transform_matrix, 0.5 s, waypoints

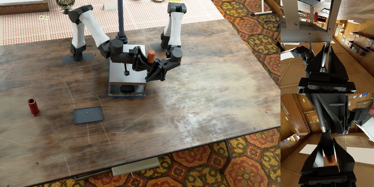R 442 29 1007, 30 95 0, -95 30 -2, 36. L 444 31 903, 22 -97 -11, 97 22 1, 17. Camera 1401 -410 2071, -58 25 -78, 29 95 9
right matrix: 0.020 -0.954 0.300 0.442 -0.007 0.300 0.954 0.029 -1.000 -0.022 -0.001 1.007; gripper: 0.036
left matrix: -0.017 0.975 0.223 0.444 0.104 0.224 -0.969 0.031 -0.994 0.007 -0.105 0.903; gripper: 0.017

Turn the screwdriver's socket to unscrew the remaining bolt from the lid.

right matrix: 0.019 -0.954 0.300 0.442 -0.007 0.300 0.954 0.029 -1.000 -0.020 -0.001 1.007; gripper: 0.026
left matrix: -0.009 0.990 0.142 0.444 0.105 0.142 -0.984 0.031 -0.994 0.006 -0.105 0.903; gripper: 0.013
